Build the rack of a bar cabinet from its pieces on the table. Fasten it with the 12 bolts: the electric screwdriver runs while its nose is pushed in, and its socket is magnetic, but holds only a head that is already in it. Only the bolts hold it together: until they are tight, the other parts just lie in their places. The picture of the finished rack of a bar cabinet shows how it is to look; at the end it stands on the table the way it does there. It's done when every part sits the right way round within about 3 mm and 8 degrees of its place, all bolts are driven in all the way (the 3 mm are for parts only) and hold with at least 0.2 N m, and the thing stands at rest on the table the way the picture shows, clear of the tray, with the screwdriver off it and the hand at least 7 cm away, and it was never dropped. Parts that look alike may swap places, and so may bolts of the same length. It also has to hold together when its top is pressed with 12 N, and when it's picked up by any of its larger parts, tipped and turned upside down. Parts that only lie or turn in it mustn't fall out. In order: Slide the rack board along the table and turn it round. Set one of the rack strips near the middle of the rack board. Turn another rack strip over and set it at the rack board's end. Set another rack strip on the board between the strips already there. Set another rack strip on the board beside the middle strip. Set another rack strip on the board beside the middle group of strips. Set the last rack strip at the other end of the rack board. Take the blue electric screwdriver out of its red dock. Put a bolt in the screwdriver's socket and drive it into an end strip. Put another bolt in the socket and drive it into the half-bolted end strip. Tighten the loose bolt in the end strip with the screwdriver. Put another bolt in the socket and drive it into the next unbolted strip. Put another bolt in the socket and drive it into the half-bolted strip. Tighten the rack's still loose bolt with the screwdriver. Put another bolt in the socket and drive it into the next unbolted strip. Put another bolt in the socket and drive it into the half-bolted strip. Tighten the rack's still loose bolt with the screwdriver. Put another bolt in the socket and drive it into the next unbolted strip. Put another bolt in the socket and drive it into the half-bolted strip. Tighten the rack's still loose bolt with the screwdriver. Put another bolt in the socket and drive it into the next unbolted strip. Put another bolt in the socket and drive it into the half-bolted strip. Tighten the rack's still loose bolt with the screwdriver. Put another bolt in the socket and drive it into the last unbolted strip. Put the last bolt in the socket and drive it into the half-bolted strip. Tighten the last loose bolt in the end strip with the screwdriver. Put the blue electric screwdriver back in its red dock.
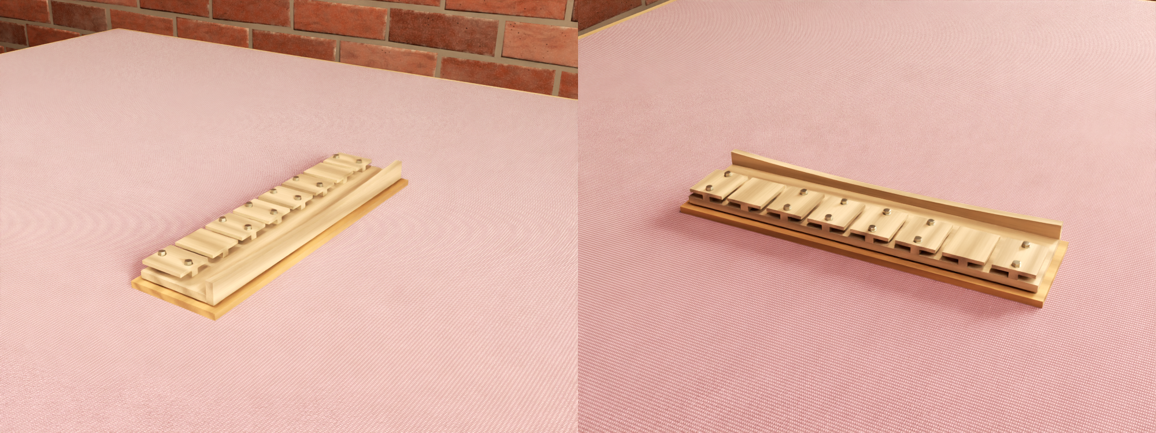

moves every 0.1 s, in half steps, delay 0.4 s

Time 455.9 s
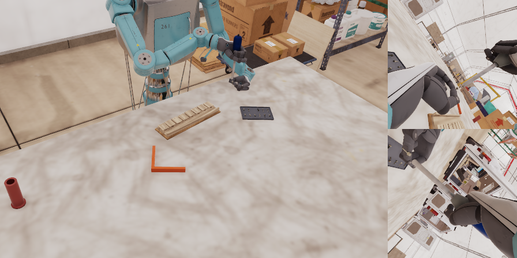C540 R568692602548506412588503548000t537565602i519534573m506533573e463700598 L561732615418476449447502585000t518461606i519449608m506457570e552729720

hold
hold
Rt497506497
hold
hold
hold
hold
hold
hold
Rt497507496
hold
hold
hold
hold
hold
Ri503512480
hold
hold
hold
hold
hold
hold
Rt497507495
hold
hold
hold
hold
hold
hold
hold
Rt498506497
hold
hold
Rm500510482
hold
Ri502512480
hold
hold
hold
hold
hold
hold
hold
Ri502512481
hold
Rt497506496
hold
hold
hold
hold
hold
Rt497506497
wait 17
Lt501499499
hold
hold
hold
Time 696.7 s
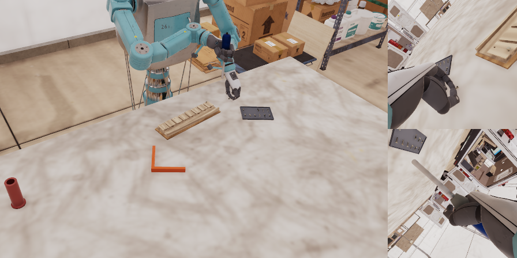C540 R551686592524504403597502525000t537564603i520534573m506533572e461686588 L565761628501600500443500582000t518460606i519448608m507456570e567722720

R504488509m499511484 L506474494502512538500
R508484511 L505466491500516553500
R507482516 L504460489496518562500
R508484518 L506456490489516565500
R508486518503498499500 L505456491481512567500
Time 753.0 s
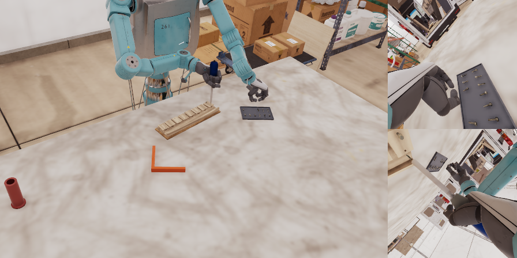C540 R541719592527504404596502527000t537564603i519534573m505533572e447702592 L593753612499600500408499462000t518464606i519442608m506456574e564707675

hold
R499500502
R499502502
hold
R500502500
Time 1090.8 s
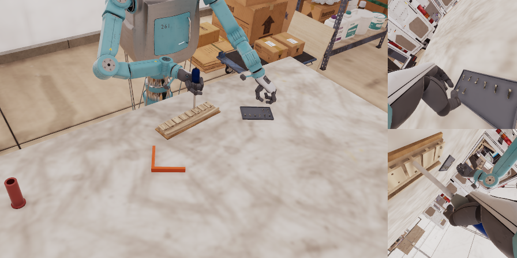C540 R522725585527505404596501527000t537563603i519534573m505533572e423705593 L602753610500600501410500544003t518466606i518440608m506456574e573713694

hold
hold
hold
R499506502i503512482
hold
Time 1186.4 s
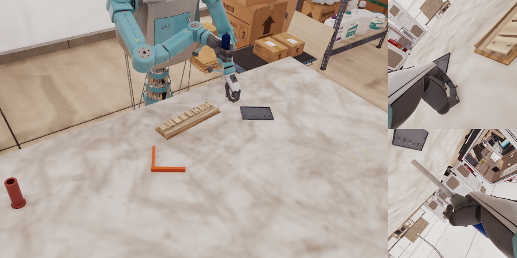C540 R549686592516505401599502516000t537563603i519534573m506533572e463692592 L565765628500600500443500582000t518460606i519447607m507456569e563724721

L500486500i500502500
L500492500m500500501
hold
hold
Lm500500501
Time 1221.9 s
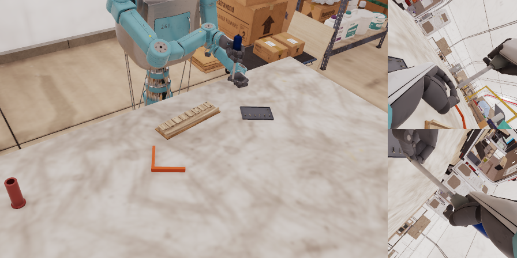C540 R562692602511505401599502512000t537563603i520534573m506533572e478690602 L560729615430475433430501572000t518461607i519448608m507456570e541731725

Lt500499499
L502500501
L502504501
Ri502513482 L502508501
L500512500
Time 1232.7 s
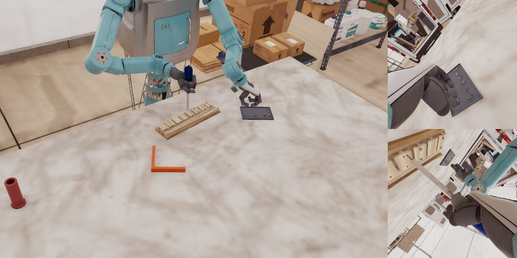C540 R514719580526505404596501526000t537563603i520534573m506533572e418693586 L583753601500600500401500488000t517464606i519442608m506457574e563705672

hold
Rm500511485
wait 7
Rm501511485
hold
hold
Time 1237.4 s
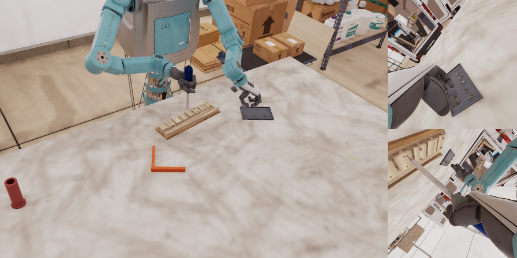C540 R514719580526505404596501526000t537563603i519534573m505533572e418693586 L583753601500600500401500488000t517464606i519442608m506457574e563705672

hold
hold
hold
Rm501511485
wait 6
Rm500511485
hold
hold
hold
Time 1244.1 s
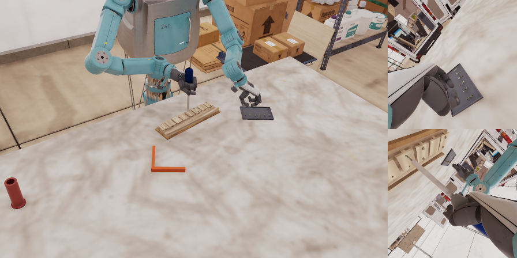C540 R514721579526505404596501527000t537563603i519534573m506533572e418693586 L583753601500600500401500488000t517464606i519442608m506457574e563705672

hold
hold
hold
hold
hold
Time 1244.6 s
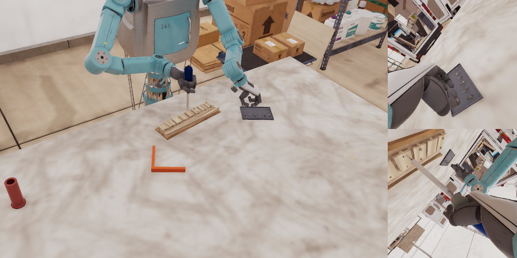C540 R514719580526505404596501526000t537563603i519534573m506533572e417694586 L583753601500600500401500488000t517464606i519442608m506457574e563705672

hold
Ri503512482
hold
hold
hold
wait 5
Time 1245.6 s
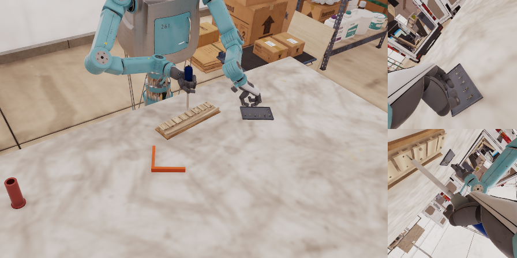C540 R514719580526505404596501526000t537563603i520534573m506533572e418694586 L583753601500600500401500488000t517464606i519442608m506457574e563705672

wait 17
Rm499511485
Ri502513483
hold
hold
Rm500511485
hold
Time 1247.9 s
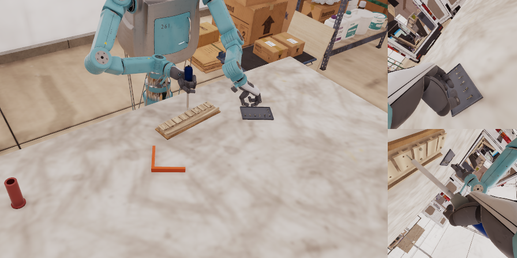C540 R514719580526505404596501526000t537563603i520534573m505533572e418694586 L583753601500600500401500488000t517464606i519442608m506457574e563705672

hold
hold
Rm501511485
hold
hold
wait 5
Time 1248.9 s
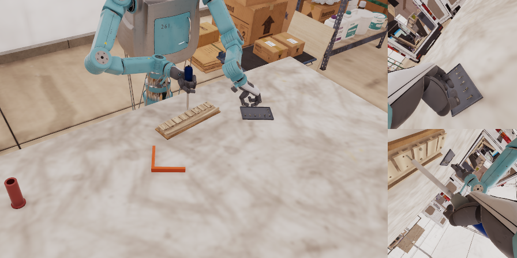C540 R514719580526505404596501526000t537563603i519534573m506533572e418694586 L583753601500600500401500488000t517464606i519442608m506457574e563705672

hold
hold
Rm500511485
hold
hold
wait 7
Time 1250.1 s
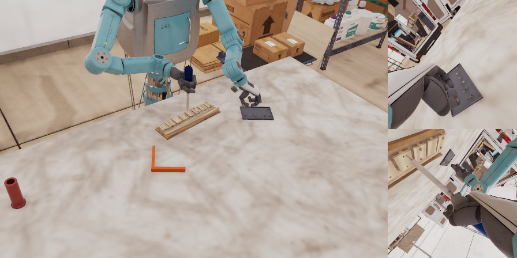C540 R514719580526505404596501526000t537563603i519534573m506533572e418694586 L583753601500600500401500488000t517464606i519442608m506457574e563705672

Ri503512482
hold
hold
hold
hold
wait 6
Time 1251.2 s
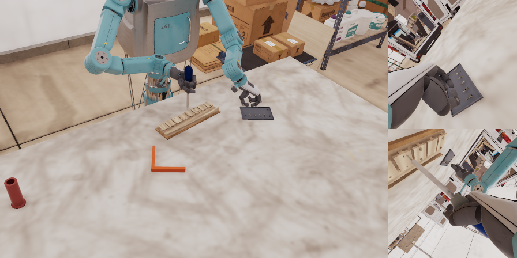C540 R514719580526505404596501526000t537563603i520534573m506533572e418694586 L583753601500600500401500488000t517464606i519442608m506457574e563705672

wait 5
Ri502513483
hold
hold
hold
hold
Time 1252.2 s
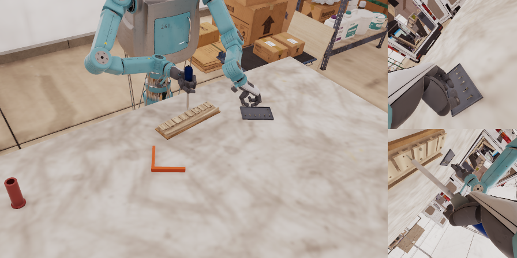C540 R514719580526505404596501526000t537563603i520534573m506533572e418694586 L583753601500600500401500488000t517464606i519442608m506457574e563705672

hold
Rm499511485
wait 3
Rm500511485
hold
hold
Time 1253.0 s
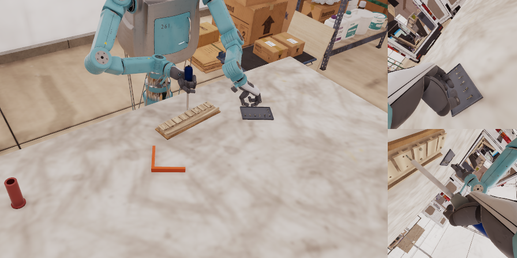C540 R514719580526505404596501526000t537563603i519534573m505533572e418694586 L583753601500600500401500488000t517464606i519442608m506457574e563705672

hold
Rm501511485
hold
hold
hold
Ri503513483
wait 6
Rm500511485
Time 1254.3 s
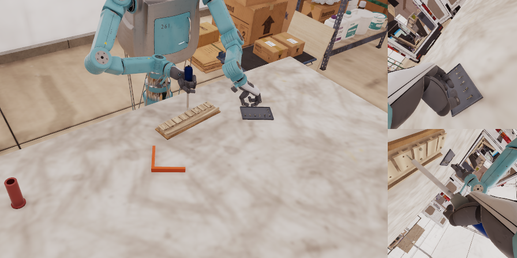C540 R514719580526505404596501526000t537563603i520534573m506533572e418694586 L583753601500600500401500488000t517464606i519442608m506457574e563705672

R500500496
R503500490e504492493
R504500489
hold
R500500500
hold
R500502500i502512482
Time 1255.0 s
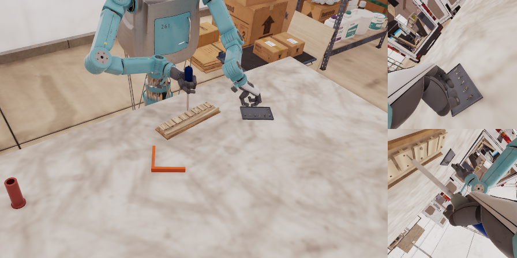C540 R514719579526505404596501527000t537563603i520534573m506533572e418693586 L583753601500600500401500488000t517464606i519442608m506457574e563705672

R500504500
hold
R499502502m499511485
hold
R500502500
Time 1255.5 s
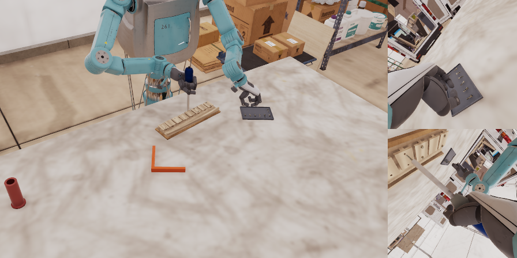C540 R514720578526505404596501526000t537563603i520534573m506533572e418693585 L583753601500600500401500488000t517464606i519442608m506457574e563705672

hold
R501502503
Rm500511485
R500500500
hold
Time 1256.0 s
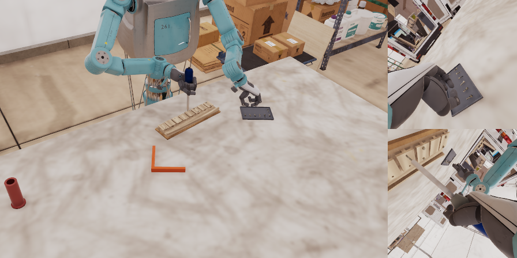C540 R514721579526505404596501526000t537563603i519534573m505533572e418693585 L583753601500600500401500488000t517464606i519442608m506457574e563705672

Rm501511485
hold
hold
hold
hold
hold
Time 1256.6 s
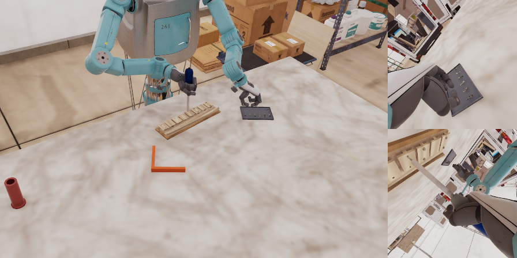C540 R514721579526505404596501526000t537563603i519534573m505533572e418694586 L583753601500600500401500488000t517464606i519442608m506457574e563705672

hold
hold
Ri503513483
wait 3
Rm500511485
hold
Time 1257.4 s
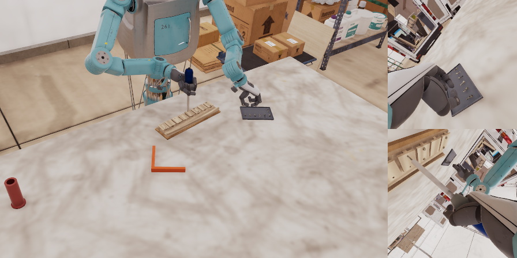C540 R514721579526505404596501526000t537563603i520534573m506533572e418694586 L583753601500600500401500488000t517464606i519442608m506457574e563705672

hold
hold
hold
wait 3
Rm499511485
hold
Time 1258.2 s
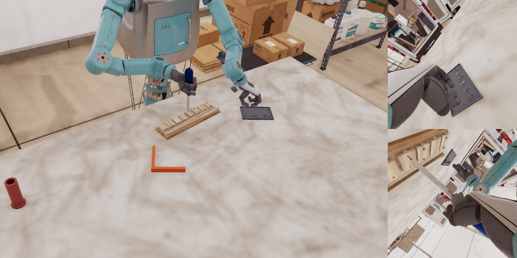C540 R514721579526505404596501526000t537563603i520534573m506533572e418694586 L583753601500600500401500488000t517464606i519442608m506457574e563705672

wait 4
Rm500511485
Ri502513482
hold
hold
hold
Rm501511485
hold
hold
hold
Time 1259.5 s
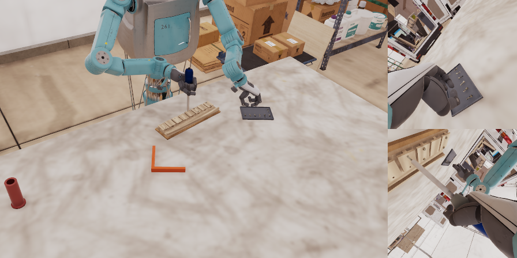C540 R514721579526505404596501526000t537563603i519534573m505533572e418694586 L583753601500600500401500488000t517464606i519442608m506457574e563705672

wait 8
Rm500511485
hold
hold
hold
hold
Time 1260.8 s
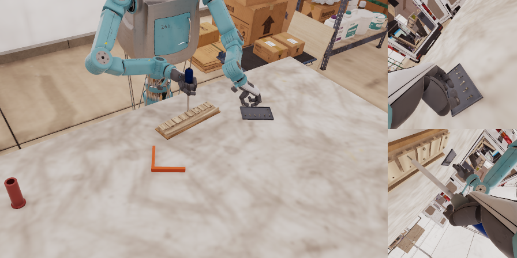C540 R514721579526505404596501526000t537563603i519534573m506533572e418694586 L583753601500600500401500488000t517464606i519442608m506457574e563705672

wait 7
Ri503513483
hold
hold
hold
hold
hold
Rm499511485
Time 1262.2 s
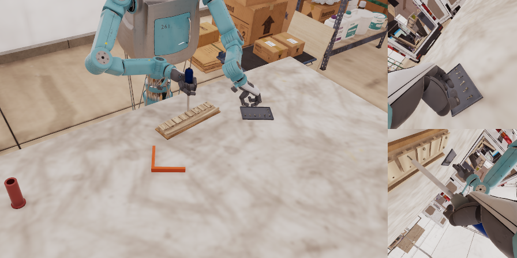C540 R514721579526505404596501526000t537563603i520534573m506533572e418694586 L583753601500600500401500488000t517464606i519442608m506457574e563705672

hold
hold
hold
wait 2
Rm500511485
hold
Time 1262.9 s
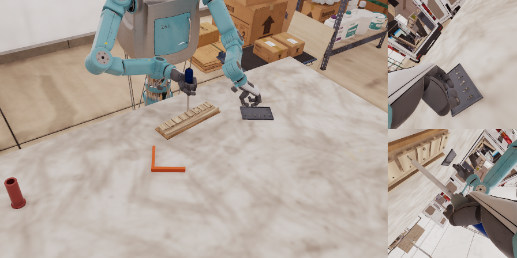C540 R514721579526505404596501526000t537563603i520534573m505533572e418694586 L583753601500600500401500488000t517464606i519442608m506457574e563705672

hold
hold
Rm501511485
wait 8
Rm500511485
hold
R500500500i502512482
R500502500
R500504500
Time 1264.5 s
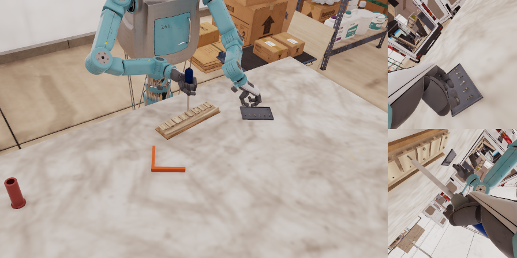C540 R514721579526505404596501526000t537563603i520534573m506533572e418694586 L583753601500600500401500488000t517464606i519442608m506457574e563705672

R500504500
R499504502
hold
R500502500
Rm499511485
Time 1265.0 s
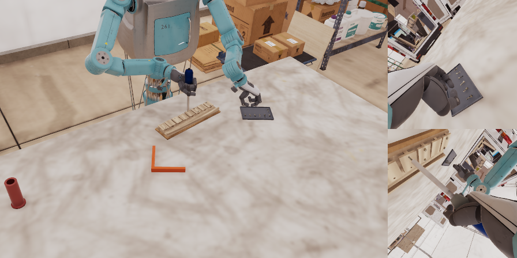C540 R514722579526505404596501526000t537563603i519534573m506533572e418694586 L583753601500600500401500488000t517464606i519442608m506457574e563705672

R500502500
hold
R500502500
R498504499
R498506499m500511486
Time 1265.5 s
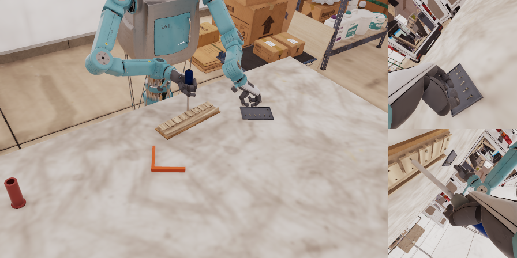C540 R514723579526505404596501526000t537563603i519534573m505533572e418694586 L583753601500600500401500488000t517464606i519442608m506457574e563705672

R500508500
Rm501511486
R500508500
hold
R499508502
Rm500511485
hold
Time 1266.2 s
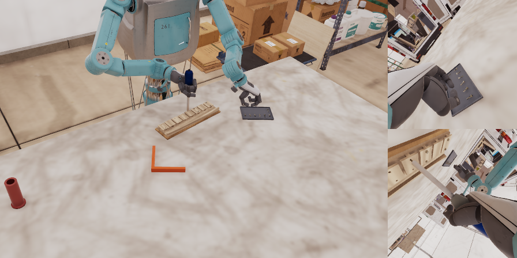C540 R514723578526506404596500526000t537563603i519534573m505533572e418694586 L583753602500600500401500488000t517464606i519442608m506457574e563705672

hold
hold
hold
hold
hold
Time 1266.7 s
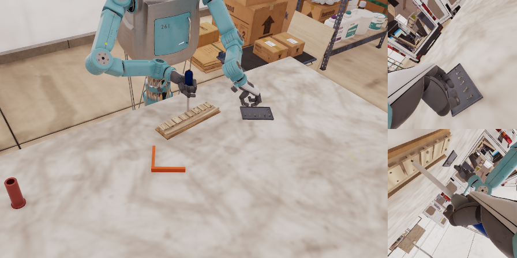C540 R514724578526506404596500526000t537563603i519534573m505533572e418695586 L583753602500600500401500488000t517464606i519442608m506457574e563705672

Rm501511485
Ri503513483
hold
hold
R499502502
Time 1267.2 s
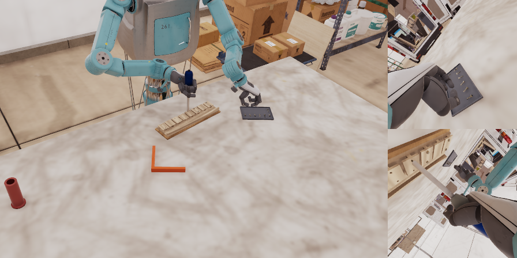C540 R514724578526506404596500526000t537563603i519534573m505533572e418695586 L583753602500600500401500488000t517464606i519442608m506457574e563705672

R499500502
R499500502
R499500502m500511485
hold
hold
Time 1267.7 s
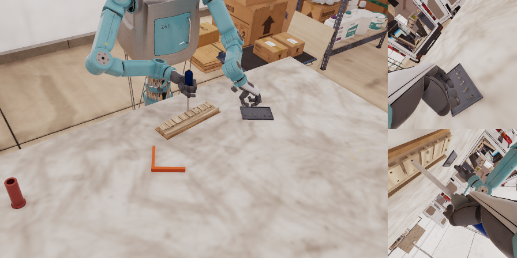C540 R514723578526505404596500526000t537563603i519534573m506533572e418695586 L583753602500600500401500488000t517464606i519442608m506457574e563705672

hold
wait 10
R502500501
R502500501501500503500
R506498501499500506500
R511498504497500510500i502512482
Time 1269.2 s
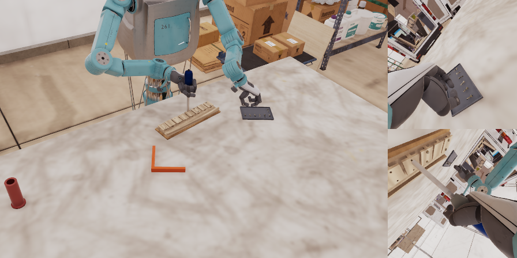C540 R514723579526505404596500526000t537563603i520534573m506533572e418695586 L583753602500600500401500488000t517464606i519442608m506457574e563705672

R518498505497500514500
R524498506496500520500
R527500508494500524500
R529502509494500527500e548492492
R531504510493500528500
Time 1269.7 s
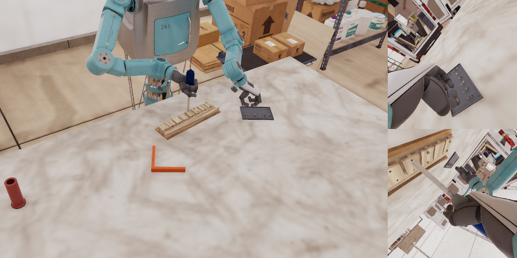C540 R516723579526505404596506526000t537563603i519534573m506533572e420694586 L583753601500600500401500488000t517464606i519442608m506457574e563705672

R534506509493498528500
R531508510495500529500
R529508509496500528500
R526506507495500525500
R519502506496500520500
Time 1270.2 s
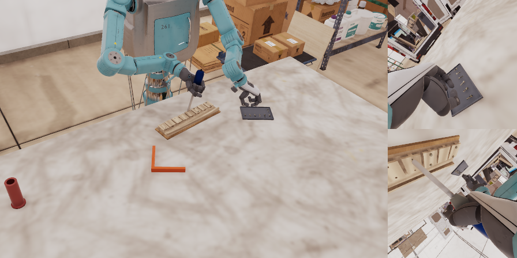C540 R523724581525504403592529525000t537563603i519534573m506533572e430693584 L583753601500600500401500488000t517464606i519442608m506457574e563705672

R511498504
R502494501
R492488498504500493500
R484484496506500485500
R476482494507500479500e462496495
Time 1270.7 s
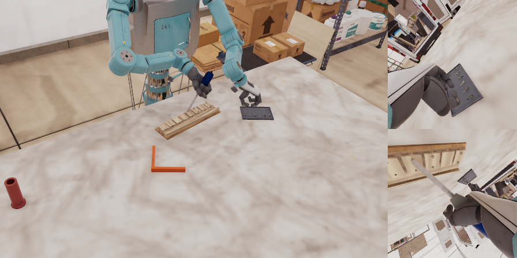C540 R530726583524504403584550523000t537563603i519534573m506533572e442692585 L583753601500600500401500488000t517464606i519442608m506457574e563705672

R470482492507500474500
R465484492509500471500
R465488490511500467500
R465492490509500468500
R466494491508500470500m499511484e450502504
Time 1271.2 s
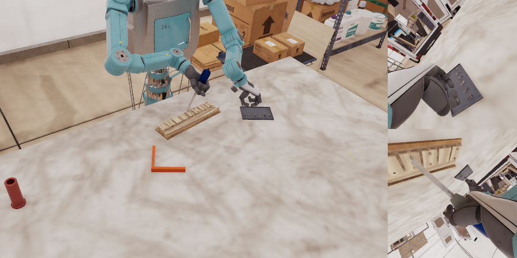C540 R526722582524504403589539524000t537563603i519534573m506533572e438692584 L583753601500600500401500488000t517464606i519442608m506457574e563705672

R470496492507500474500
R476498494507500479500
R484498496503500486500
R489498496502500492500m500511485
hold
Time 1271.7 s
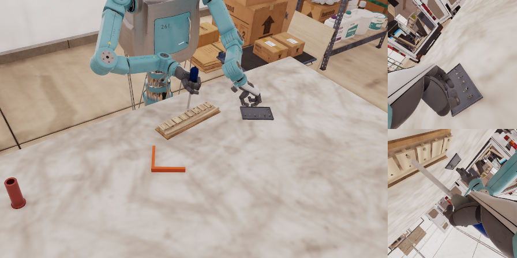C540 R517720580526505404596510526000t537563603i519534573m505533572e423693585 L583753601500600500401500488000t517464606i519442608m506457574e563705672

hold
hold
Rm501511485
hold
hold
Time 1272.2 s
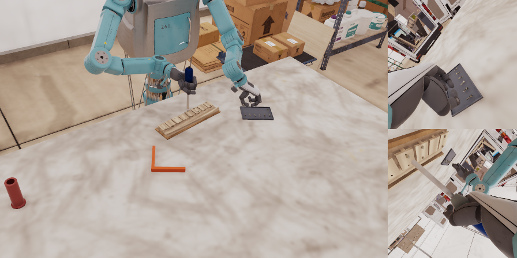C540 R514720579526505404596501527000t537563603i519534573m505533572e417693586 L583753601500600500401500488000t517464606i519442608m506457574e563705672

Ri503513483
hold
hold
hold
hold
Rm500511485
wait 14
Rm499511485
hold
hold
Rm500511485
hold
hold
hold
hold
hold
hold
hold
Ri502513482
hold
Rm501511485
hold
hold
hold
hold
hold
hold
hold
hold
Rm500511485
hold
hold
Ri503513483
hold
hold
hold
hold
hold
Rm500511486
hold
hold
hold
hold
hold
hold
hold
hold
hold
hold
Ri502513483m500511485
hold
hold
hold
hold
hold
hold
hold
hold
hold
hold
hold
hold
Ri502512482
hold
hold
hold
hold
hold
hold
hold
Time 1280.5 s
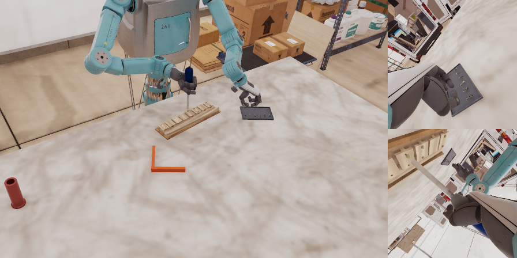C540 R514720579526505404596501526000t537563603i519534573m505533572e418693586 L583753601500600500401500488000t517464606i519442608m506457574e563705672

Ri503513482
hold
Rm500511484
hold
hold
hold
hold
hold
hold
hold
hold
Rm500511485
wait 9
Ri502513483
hold
hold
hold
L501504498
L501510498
L505520496500498500500
L507530492
L506534490
L505532491
L505526496500498500500
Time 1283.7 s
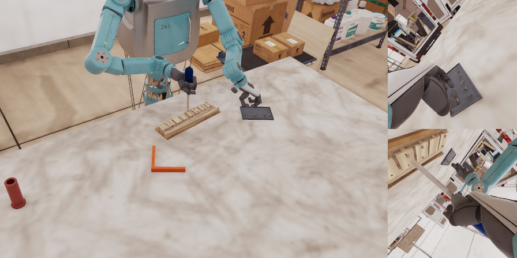C540 R514720579526505404596501526000t537563603i519534573m505533572e418693586 L583755601500600500401500488000t517464606i519442608m506457574e563705672

L501518498
Ri503513483 L499512497
L500508500
L500506500
hold
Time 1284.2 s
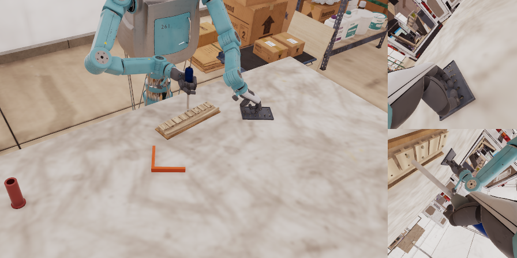C540 R514720579526505404596501526000t537563603i519534573m505533572e418693586 L585763599500600500401500486000t517464606i519442608m506457574e559704669

L500504500
Li499500501
hold
hold
hold
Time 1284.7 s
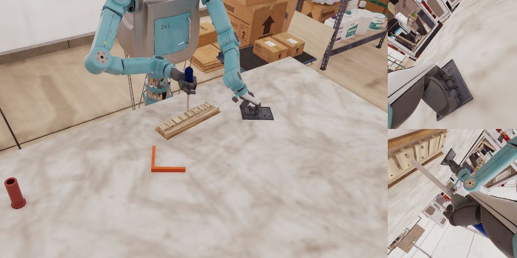C540 R514720579526505404596501526000t537563603i520534573m505533572e418693586 L585764599500600500401500486000t517464606i519442607m506457574e558704668

Li499499501
Lt500498500i500502501
Lt500496500i500504501
Li500505500
Lt501496500i501505500
